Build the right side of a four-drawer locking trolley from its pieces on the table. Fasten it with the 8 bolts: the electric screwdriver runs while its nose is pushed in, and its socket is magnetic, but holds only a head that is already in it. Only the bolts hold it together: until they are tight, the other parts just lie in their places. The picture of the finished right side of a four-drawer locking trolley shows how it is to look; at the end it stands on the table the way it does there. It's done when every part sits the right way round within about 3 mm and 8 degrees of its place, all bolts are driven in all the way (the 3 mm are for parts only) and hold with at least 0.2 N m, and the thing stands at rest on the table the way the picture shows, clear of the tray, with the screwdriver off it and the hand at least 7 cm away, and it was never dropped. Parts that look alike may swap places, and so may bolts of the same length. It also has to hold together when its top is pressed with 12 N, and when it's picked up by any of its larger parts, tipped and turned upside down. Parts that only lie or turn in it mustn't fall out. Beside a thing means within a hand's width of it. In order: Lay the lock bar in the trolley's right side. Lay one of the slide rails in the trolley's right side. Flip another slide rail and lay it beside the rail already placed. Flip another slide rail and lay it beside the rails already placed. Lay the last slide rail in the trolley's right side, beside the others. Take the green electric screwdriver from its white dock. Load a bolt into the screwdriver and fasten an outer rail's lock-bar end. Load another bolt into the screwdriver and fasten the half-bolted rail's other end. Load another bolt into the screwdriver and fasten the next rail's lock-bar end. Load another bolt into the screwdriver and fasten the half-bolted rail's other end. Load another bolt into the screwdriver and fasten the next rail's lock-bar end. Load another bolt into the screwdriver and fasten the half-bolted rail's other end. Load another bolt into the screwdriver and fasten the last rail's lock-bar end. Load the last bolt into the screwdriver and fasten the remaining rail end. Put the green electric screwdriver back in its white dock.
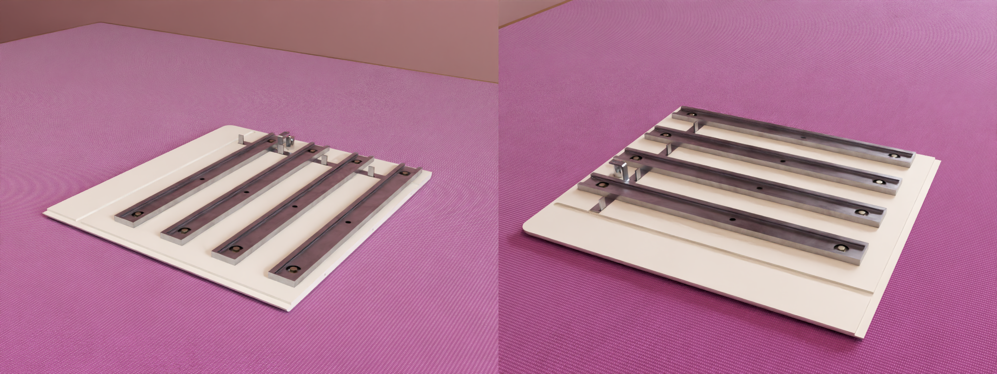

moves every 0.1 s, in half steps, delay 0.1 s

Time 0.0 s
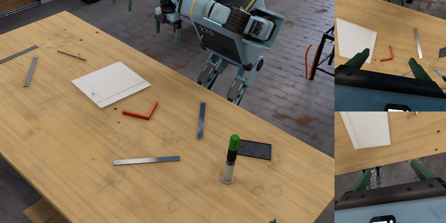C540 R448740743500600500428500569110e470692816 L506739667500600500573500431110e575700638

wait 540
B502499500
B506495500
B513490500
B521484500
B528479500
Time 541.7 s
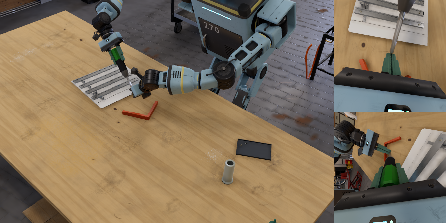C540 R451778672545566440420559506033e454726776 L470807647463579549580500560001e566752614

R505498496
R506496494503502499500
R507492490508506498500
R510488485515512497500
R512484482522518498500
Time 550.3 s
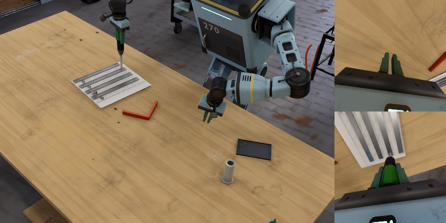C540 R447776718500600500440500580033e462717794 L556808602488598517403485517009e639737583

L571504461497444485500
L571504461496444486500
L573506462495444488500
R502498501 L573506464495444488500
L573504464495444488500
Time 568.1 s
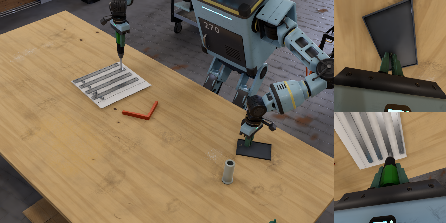C540 R447780718500600499440500580033e461718793 L598821580500600500433500426009e666732592

hold
L496504503500500500491
hold
hold
hold
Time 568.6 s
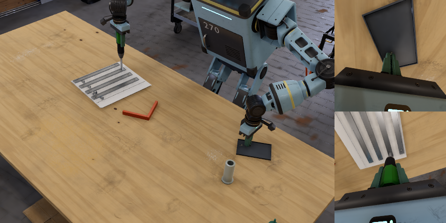C540 R447780718500600499440500580033e461718793 L597821580500600500433500426002e665733592

hold
R499504502 L499496502
R499500502 L497486501
R499494502 L498472499
R500492500 L497464501502502501500
R500492500 L483460507504514502500
R500486500 L466462516505528503500
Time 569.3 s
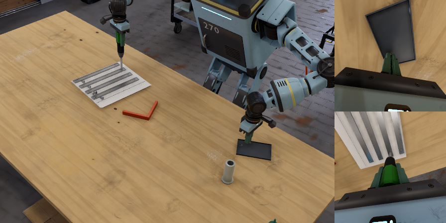C540 R447779718500600499440500580033e462718794 L596815581499600501432500427002e667731592

R500482500 L449466527506542506500
R500478500 L436468534507552508500e461500479
R499464497e500490500 L427472538506558510500
R498450495498500499500 L424474541506558510500
R497452480490494497500 L426480540505558512500
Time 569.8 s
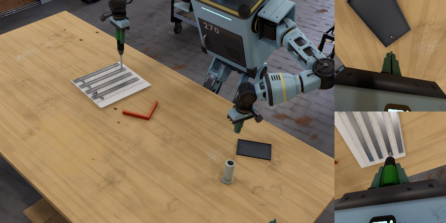C540 R447772718500600500440500580033e461716793 L580806589495600508407498464002e656730587

R497468467480484494500 L431492540507558513500
R497482455471478491500 L426494540506556514500
R495494450465476488500 L424500541503556515500
R496502448465474488500 L422506540502556517500
R495502445464474490500 L422506540502556517500
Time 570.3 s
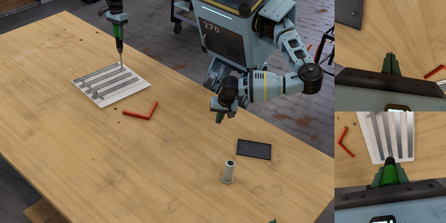C540 R446767707510597477429523567033e461716793 L560804600489598517402486516002e640735584

R496502444464474490500 L424506541501556519500
R496500444465474488500 L424506541500556521500
R495500445465474488500 L424506541500556521500e431514497
R495500445464474490500e486500475 L421504542499556520500
R496500448464474490500 L422502540498554521500e432516504
